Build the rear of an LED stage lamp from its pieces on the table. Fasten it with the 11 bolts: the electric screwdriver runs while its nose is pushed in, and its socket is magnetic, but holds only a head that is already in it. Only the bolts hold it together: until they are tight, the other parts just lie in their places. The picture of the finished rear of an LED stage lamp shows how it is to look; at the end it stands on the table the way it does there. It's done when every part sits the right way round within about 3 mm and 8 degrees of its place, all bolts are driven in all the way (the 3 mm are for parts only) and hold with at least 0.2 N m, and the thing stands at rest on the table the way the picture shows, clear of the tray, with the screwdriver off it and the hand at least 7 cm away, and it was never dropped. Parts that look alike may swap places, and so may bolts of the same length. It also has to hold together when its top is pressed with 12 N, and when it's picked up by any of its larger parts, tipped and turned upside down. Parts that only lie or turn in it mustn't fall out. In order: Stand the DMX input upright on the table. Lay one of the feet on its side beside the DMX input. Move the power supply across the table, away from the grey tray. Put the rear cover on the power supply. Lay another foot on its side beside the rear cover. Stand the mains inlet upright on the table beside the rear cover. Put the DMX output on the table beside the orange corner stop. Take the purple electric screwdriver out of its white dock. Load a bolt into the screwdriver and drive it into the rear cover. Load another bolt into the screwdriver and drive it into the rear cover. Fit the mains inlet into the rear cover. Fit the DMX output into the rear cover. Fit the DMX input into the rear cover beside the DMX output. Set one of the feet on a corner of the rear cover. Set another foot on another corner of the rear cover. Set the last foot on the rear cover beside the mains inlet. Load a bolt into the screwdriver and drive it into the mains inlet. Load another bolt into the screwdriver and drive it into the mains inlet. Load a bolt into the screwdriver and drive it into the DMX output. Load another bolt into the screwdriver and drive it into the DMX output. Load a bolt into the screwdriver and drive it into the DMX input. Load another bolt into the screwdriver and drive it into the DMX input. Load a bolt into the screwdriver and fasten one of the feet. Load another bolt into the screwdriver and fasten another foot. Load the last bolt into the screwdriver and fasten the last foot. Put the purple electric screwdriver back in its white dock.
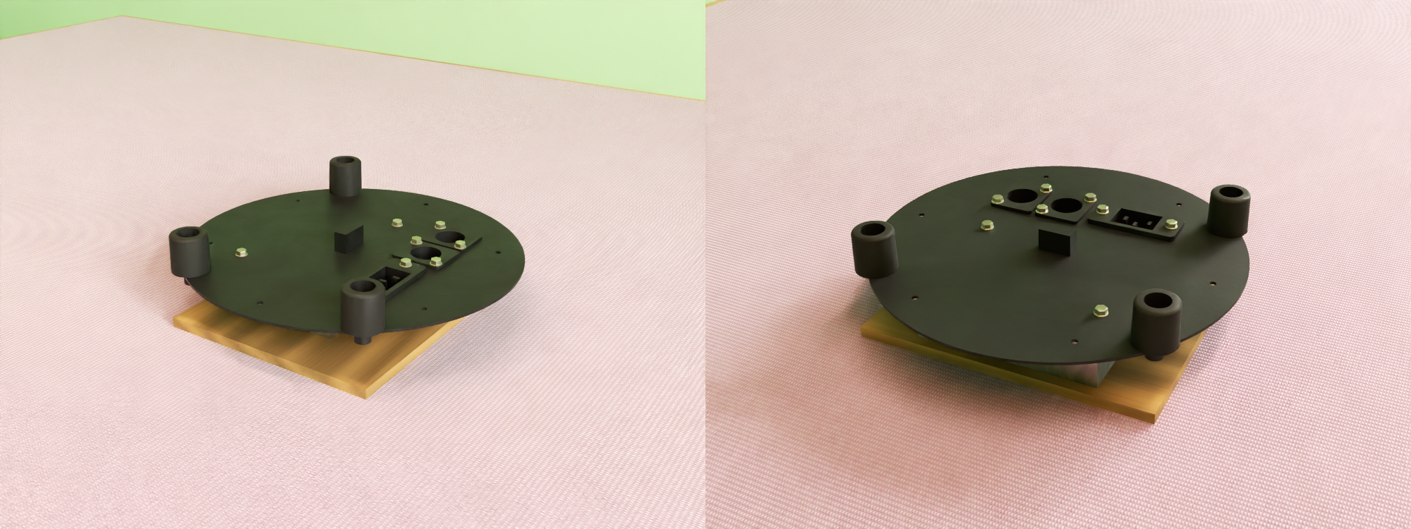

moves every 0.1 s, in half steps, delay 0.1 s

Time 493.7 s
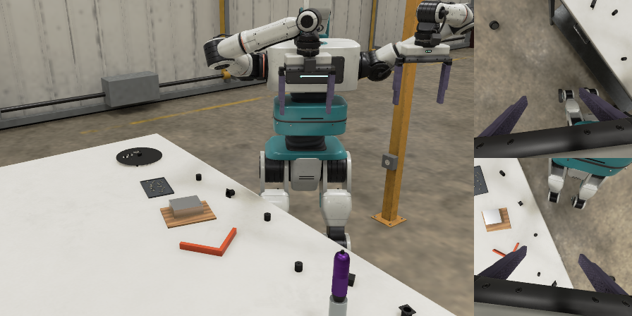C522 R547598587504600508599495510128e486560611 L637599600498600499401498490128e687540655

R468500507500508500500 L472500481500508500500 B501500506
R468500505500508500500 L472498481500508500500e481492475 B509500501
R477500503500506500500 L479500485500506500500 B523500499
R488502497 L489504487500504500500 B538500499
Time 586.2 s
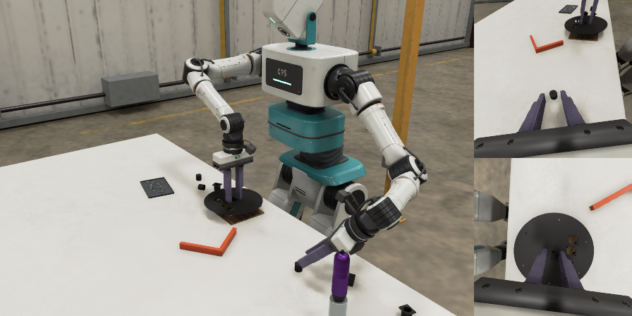C522 R499677598500600491420494440030e462584659 L543681511441570540553496585038e618636550

L490524508
L490524508
L490524506
L491524504
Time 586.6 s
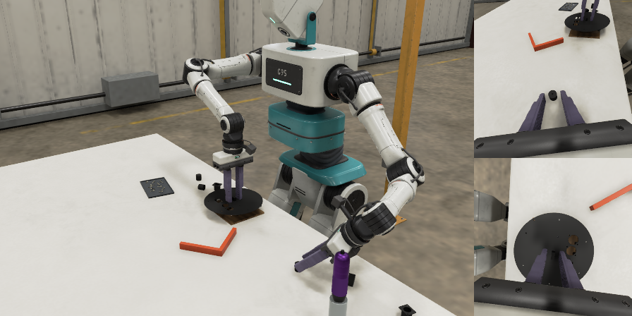C522 R499677598500600491420494440030e462584659 L541686513441570540553496585038e617638551

L491516502
L496506501
hold
hold
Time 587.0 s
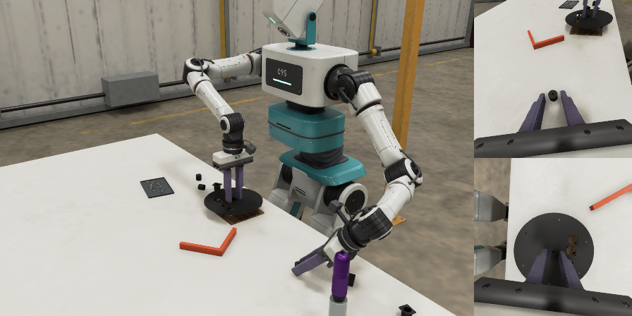C522 R499677598500600491420494440030e462584659 L540688513441570540553496585038e616638551

L500500498500500500462
hold
hold
hold
hold
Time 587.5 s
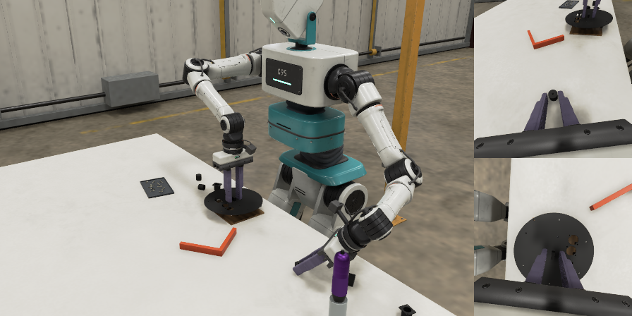C522 R499677598500600491420494440030e462584659 L540688513441570540553496585021e616638551

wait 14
L500498500
R500488500 L500486500
R500472502 L502468500
R496458509 L500452502
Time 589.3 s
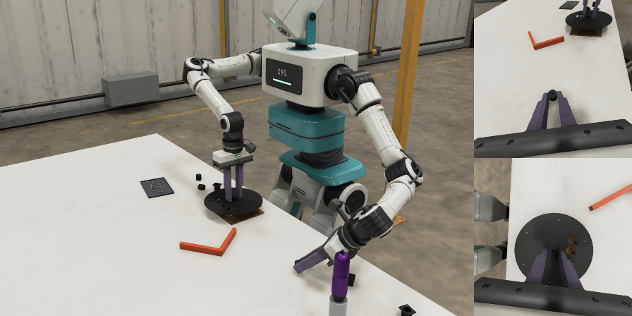C522 R499674599500600491420494440030e462582660 L540685513441571540552496585021e617637551

R487452520 L497440503
R474466541 L486444517493512504500
R461484563 L471456536483526512500
R450494574 L456474555473540520500
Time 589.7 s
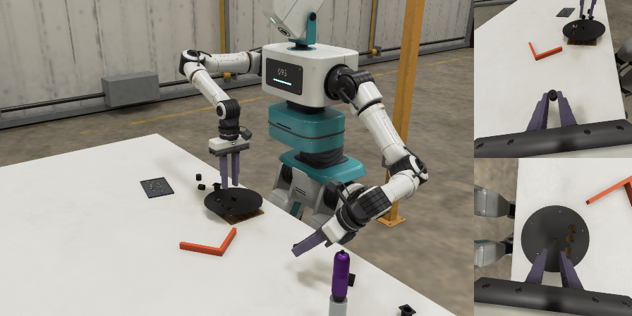C522 R492666610500600490420494440030e456577670 L535672518443571541563507577021e619635550

R445494575 L446490572465552525500e486522515
R447494578 L440498580461558528500
R446492580 L437500582460558530500
R446492580 L437500582462558530500
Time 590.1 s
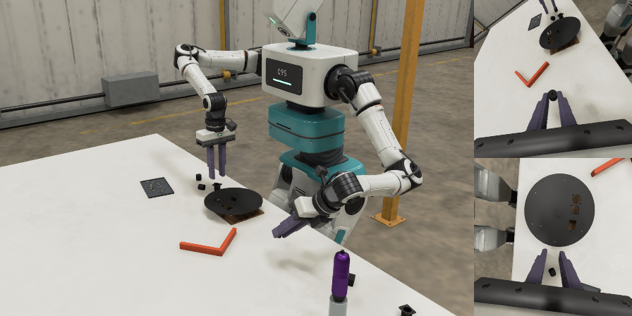C522 R481665625500599490420494440030e450574690 L523672533446572543583537542021e616640552

R447494578 L437500582464558529500e470518507
R447494576 L437500582464558531500
R447494576e504492585 L437498582464558532500
R447496576 L436496579464556532500
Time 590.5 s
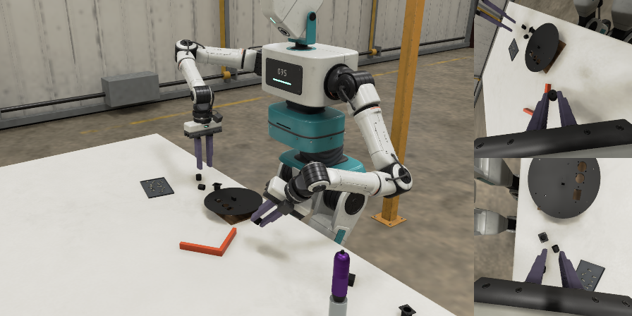C522 R468663644500600490420494440030e450573711 L507672553450573547576563483021e608643553

R447494576 L435496575465556533500e451516501
R453496567 L436496577465558533500
R466496549 L437498582465558533500
R479498530 L439500582467558533500
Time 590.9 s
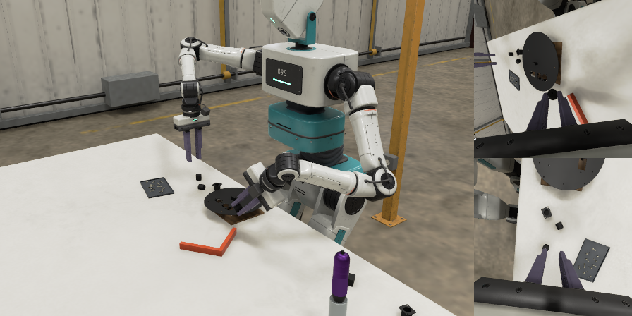C522 R459662657500600490420494440030e453574728 L491671570453574548541567437021e596646553

L439500582467558535500e438512512
L438500580467558535500
L438500578469556536500
R500500500 L438498578470556538500
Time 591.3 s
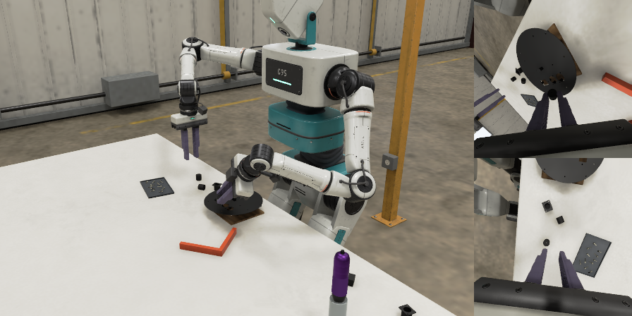C522 R458662658500600491420494440030e454574729 L477671589455574551490552415021e582647555

L438498580470558538500
L438498580470558538500
L438498580470558538500e429492524
L441504576472556539500
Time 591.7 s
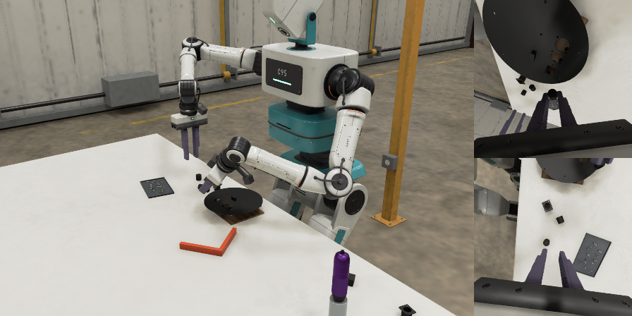C522 R458662658500600491420494440030e454574729 L463670608458573554440522423021e565646559

L444510573472556539500
L459518552480540530500
L477524527490518514500
L491530510
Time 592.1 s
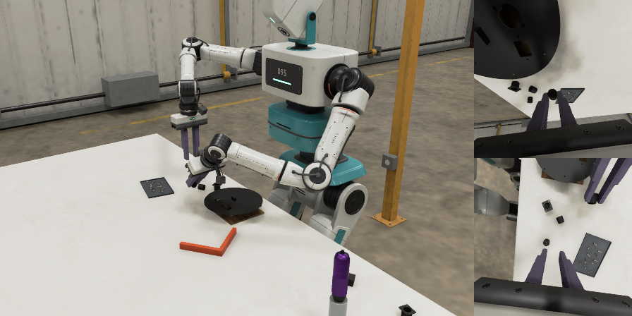C522 R458662658500600491420494440030e454574729 L455674618459572555421501439021e556644564

L498534501500500502500
L500540498
L500540498
L500536500
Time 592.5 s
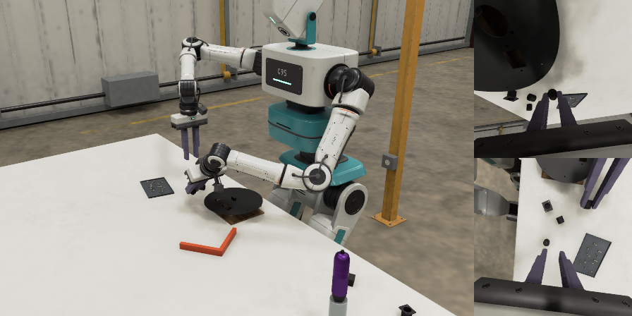C522 R458662658500600491420494440030e454574729 L455682618458572555421501439021e557645565

L500528500
L499518498
L498510500
hold
